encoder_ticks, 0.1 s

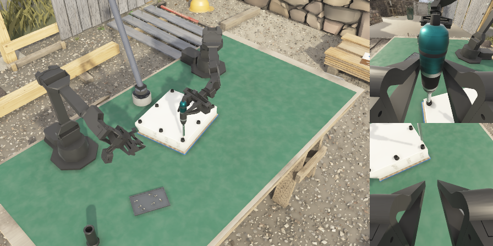R joints 0 -8 119 47 66 84, 391 -334 181, 17 67 -72, 97 -24 1, 20. L joints 47 40 57 77 47 94, 413 -116 233, -7 -97 -25, -100 7 0, 31. Camera 1256 -977 1271, -51 53 -67, 73 69 -1
2047,1954,3401,2588,2796,3006,20,2579,2501,2699,2920,2586,3115,31

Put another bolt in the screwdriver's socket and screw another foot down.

2031,2031,3312,2473,2818,3076,20,2580,2503,2705,2927,2582,3106,27
